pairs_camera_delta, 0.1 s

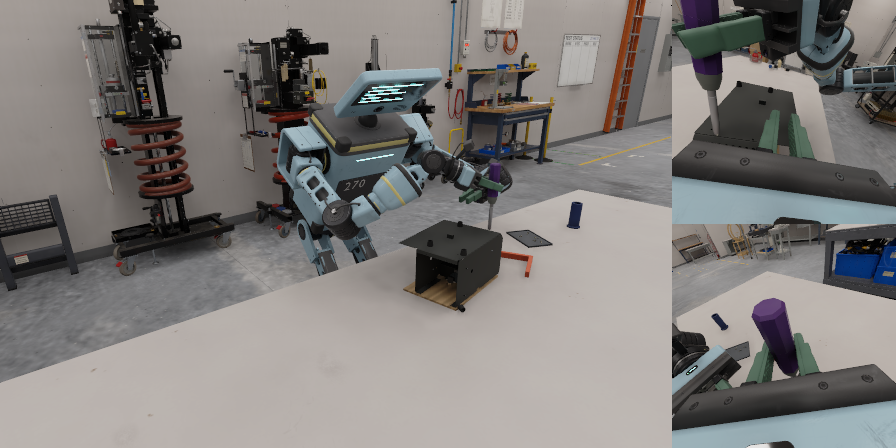R 469 -112 1208, 94 33 8, -4 34 -94, 28. L 413 -79 1316, -72 39 -57, -68 -24 70, 14. Base. Camera 624, -4 -94 -35

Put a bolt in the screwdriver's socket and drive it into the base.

R: position x=+1 y=+5 z=+1 rotation rx=+0.3 ry=-0.1 rz=+0.4 grip=-28 | L: position x=+0 y=+0 z=+0 rotation rx=+0.0 ry=+0.0 rz=+0.0 | base forward=+0 left=+0 turn_left=+0.0
